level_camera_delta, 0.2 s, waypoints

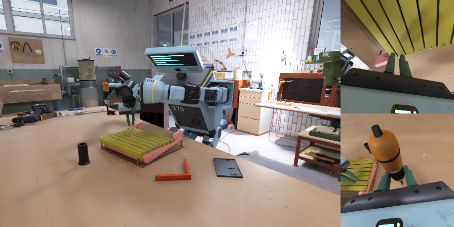R -402 166 1210, -41 57 -71, -87 0 50, 35. L -219 284 1035, -4 93 36, -98 3 -21, 13. Base. Camera 1153, 0 22 98, 100 0 0

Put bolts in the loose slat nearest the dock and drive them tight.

R501499500500500500465 L539491467490492491500
